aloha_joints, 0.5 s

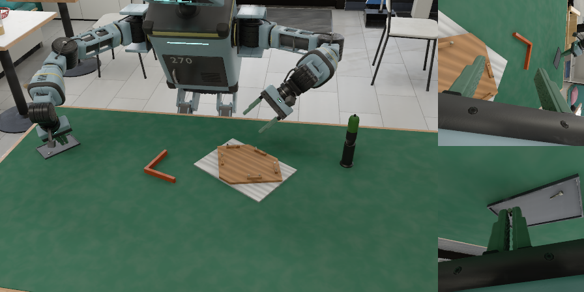R joints 123 40 -115 56 107 -99 -22, 546 -422 814, -45 -8 -89, 53 -83 -20, 6. L joints 124 71 -90 93 -48 58 4, 575 317 984, 33 -72 -61, -26 -69 67, 69. Torso joints 355. Base. Camera 1769 449 1752, -79 -17 -59, -18 98 -4
[2.162, 1.233, -1.565, 1.619, -0.845, 1.004, 0.075, 0.63, 2.154, 0.697, -2.008, 0.978, 1.860, -1.732, -0.386, 0.05, 0.355, 0.000, 0.000, 0.000]

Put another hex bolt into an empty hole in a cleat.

[2.158, 1.233, -1.567, 1.619, -0.844, 1.001, 0.072, 0.63, 2.132, 0.667, -1.866, 1.164, 1.987, -1.645, -0.420, 0.00, 0.357, 0.000, 0.000, 0.000]
